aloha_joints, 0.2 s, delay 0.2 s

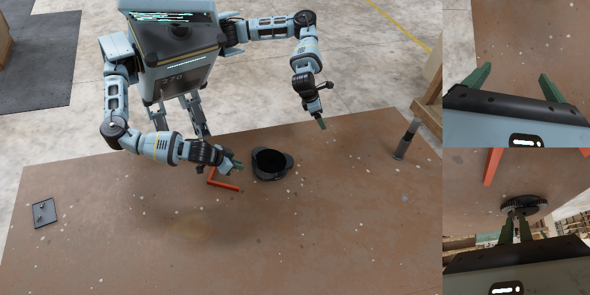R joints 107 25 -80 77 -71 53 -48, 609 6 99, 6 74 -67, -100 6 -2, 14. L joints 143 58 -123 105 -112 81 -73, 560 436 117, 27 43 -86, 85 -53 1, 101. Torso joints 347. Base. Camera 1313 -437 1078, -61 32 -73, 47 88 -1
[2.504, 1.017, -2.150, 1.824, -1.961, 1.413, -1.274, 0.92, 1.861, 0.436, -1.400, 1.337, -1.241, 0.923, -0.831, 0.12, 0.347, 0.000, 0.000, 0.000]

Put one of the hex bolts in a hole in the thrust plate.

[2.503, 1.018, -2.149, 1.823, -1.957, 1.409, -1.278, 0.92, 1.814, 0.171, -1.342, 1.047, -1.214, 0.856, -0.920, 0.00, 0.347, 0.000, 0.000, 0.000]
